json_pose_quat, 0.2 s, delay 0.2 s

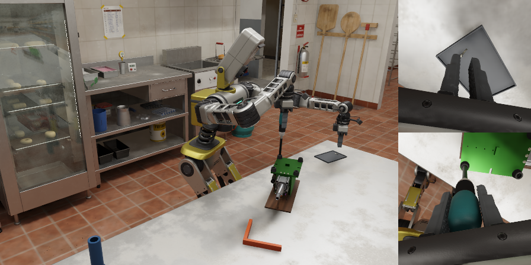R 376 -97 281, 0 0 -100, 49 -87 0, 34. L 570 333 65, 0 0 -100, 23 -97 0, 14. Base. Camera 799 -1554 798, -48 81 -35, 86 51 -1
{"right": {"position": [0.376, -0.097, 0.281], "rotation": [0.000, -0.967, -0.253, 0.001], "gripper": 0.034}, "left": {"position": [0.570, 0.333, 0.065], "rotation": [0.001, -0.993, -0.115, 0.000], "gripper": 0.014}, "base": [0.000, 0.000, 0.000]}

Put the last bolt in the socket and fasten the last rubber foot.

{"right": {"position": [0.376, -0.097, 0.277], "rotation": [0.000, -0.967, -0.253, 0.000], "gripper": 0.025}, "left": {"position": [0.570, 0.333, 0.064]}}
